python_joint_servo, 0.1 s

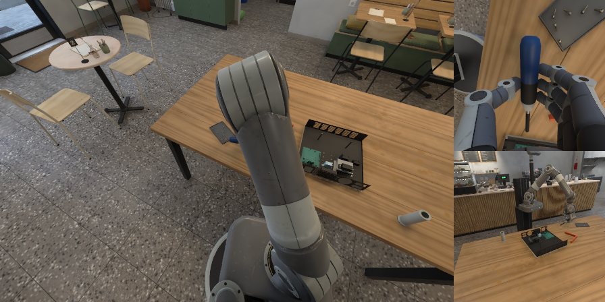R joints -49 37 -37 107 19 54 -22, 557 192 81, 1 4 -100, 100 3 1, 26, tips 0 -26 175, 30 23 178, 0 23 178, -30 24 178. Torso joints 691. Base. Head 12 56. Camera 10 172 788, 55 12 -83, 21 -98 0
arm.servo_j([-0.855, 0.650, -0.642, 1.863, 0.339, 0.938, -0.386])
arm.gripper.move(0.026)
arm.move_thumb(0.000, -0.026, 0.175)
arm.move_index(0.030, 0.023, 0.178)
arm.move_middle(0.000, 0.023, 0.178)
arm.move_ring(-0.030, 0.024, 0.178)
torso.move(0.691)
base.move(0.000, 0.000, 0.000)
head.move(0.209, 0.977)

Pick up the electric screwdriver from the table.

arm.servo_j([-0.788, 0.565, -0.626, 1.831, 0.330, 1.074, -0.491])
arm.gripper.move(0.011)
arm.move_thumb(0.000, -0.003, 0.166)
arm.move_index(0.030, 0.010, 0.173)
arm.move_middle(0.000, 0.010, 0.173)
arm.move_ring(-0.030, 0.009, 0.173)
torso.move(0.690)
